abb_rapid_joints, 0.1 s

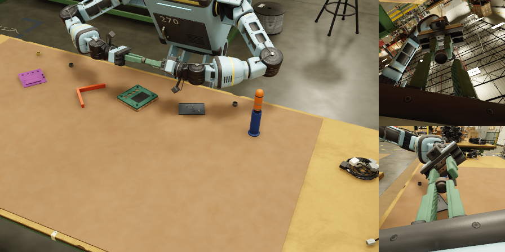R joints 91 47 -75 110 -21 30 -106, 468 -17 202, 0 100 0, 97 0 26, 15. L joints 90 49 -74 110 -20 32 49, 470 30 201, 0 -100 0, 77 0 64, 32. Torso joints 360. Base. Camera 1850 788 1161, -71 -30 -64, -40 92 2
T_ROB_R: MoveAbsJ [90.6,47.3,-75.1,109.6,-20.6,30.3,-105.5], vmax, fine, tool0;
T_ROB_R: g_MoveTo 14.9;
T_ROB_L: MoveAbsJ [89.9,48.9,-74.4,109.9,-19.9,31.6,48.5], vmax, fine, tool0;
T_ROB_L: g_MoveTo 31.6;
Set_torso [360.5];
Set_base [0.0,0.0,0.0];

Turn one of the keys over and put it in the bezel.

T_ROB_R: MoveAbsJ [90.5,47.2,-75.1,109.6,-20.6,30.3,-105.6], vmax, fine, tool0;
T_ROB_R: g_MoveTo 5.2;
T_ROB_L: MoveAbsJ [90.7,47.3,-75.6,110.0,-20.0,29.8,48.6], vmax, fine, tool0;
